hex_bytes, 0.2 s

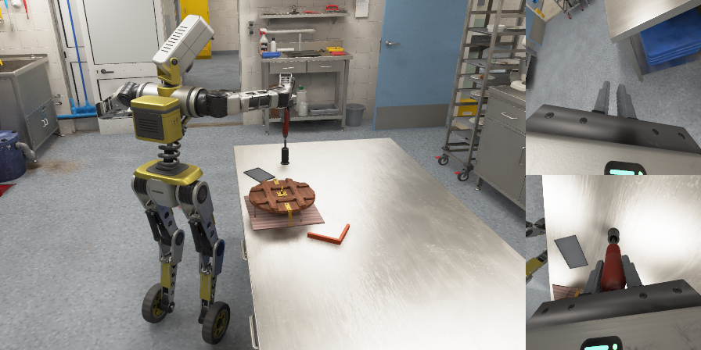R 107 677 2141, 0 100 0, 81 0 59, 31. L -460 789 2344, 72 64 27, -17 54 -82, 14. Base. Camera 926, -1 42 91, 100 1 0

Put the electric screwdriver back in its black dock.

7FF807938800800800FFF800800800800800800DF1800800800
